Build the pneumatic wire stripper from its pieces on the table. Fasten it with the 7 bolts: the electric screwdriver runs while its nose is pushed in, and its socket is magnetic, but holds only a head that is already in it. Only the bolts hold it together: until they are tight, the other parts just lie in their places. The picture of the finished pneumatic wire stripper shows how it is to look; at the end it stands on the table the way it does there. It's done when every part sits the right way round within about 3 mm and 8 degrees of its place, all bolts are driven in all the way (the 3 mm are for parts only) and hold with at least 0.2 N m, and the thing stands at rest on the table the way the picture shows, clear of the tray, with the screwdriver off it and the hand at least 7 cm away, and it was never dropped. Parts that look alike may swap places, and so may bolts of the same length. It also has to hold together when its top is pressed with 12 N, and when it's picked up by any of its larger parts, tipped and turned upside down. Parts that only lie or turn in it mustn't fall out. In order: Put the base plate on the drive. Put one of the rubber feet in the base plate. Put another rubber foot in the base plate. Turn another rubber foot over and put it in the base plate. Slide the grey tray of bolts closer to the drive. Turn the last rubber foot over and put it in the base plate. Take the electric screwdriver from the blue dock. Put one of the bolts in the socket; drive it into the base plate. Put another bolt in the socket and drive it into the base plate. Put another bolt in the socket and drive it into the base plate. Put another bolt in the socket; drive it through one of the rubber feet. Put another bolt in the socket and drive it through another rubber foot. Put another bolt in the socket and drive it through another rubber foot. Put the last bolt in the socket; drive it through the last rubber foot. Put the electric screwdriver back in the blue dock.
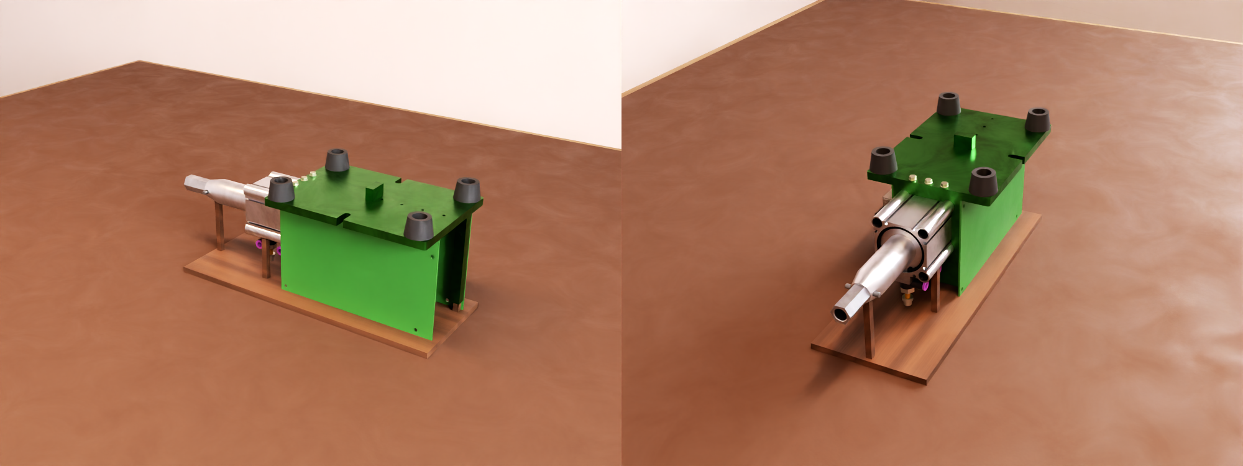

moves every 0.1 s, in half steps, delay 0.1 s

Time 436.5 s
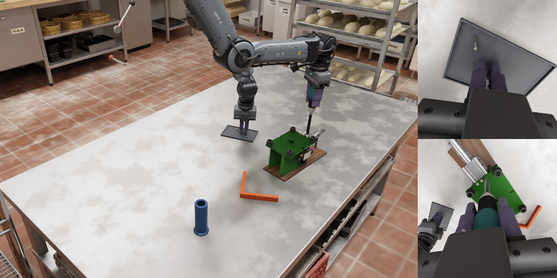C532 R599649552500600499526499403034e522587507 L543713602500600499401500512009e495592635

R498504500
R498498500
R498492500
R496490500
R500484500
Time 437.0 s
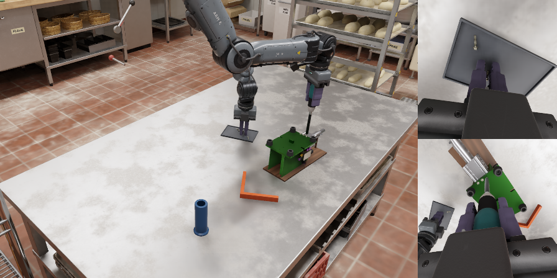C532 R599648552500600499526499403034e521587507 L543713602500600499401500512010e495592635

R502484500
R502488500
hold
hold
R500498500
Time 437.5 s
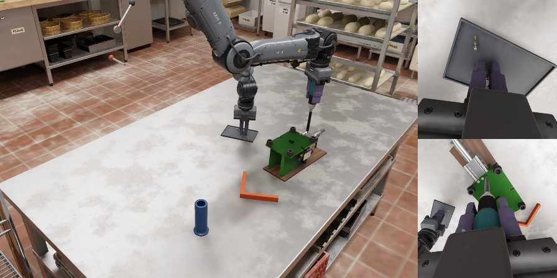C532 R599645552500600499526499403034e521587507 L543713602500600499401500512010e495592635

hold
hold
hold
hold
hold
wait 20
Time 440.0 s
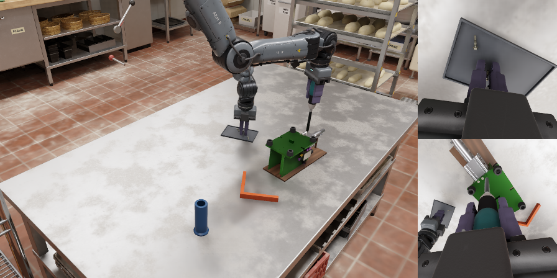C532 R599645552500600499526499403034e521587507 L543713602500600499401500512010e495592635

hold
hold
hold
hold
hold
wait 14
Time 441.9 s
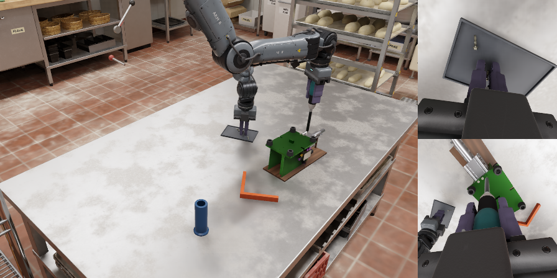C532 R599645552500600499526499403034e521587507 L543713602500600499401500512010e495592635

hold
hold
hold
hold
hold
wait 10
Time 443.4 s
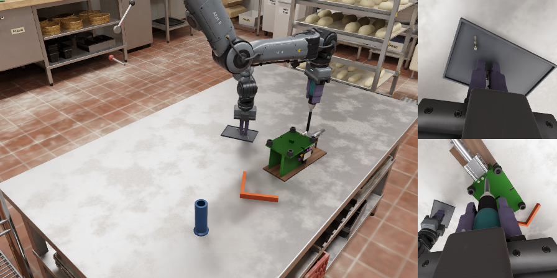C532 R599645552500600499526499403034e521587507 L543713602500600499401500512010e495592635

hold
hold
hold
hold
hold
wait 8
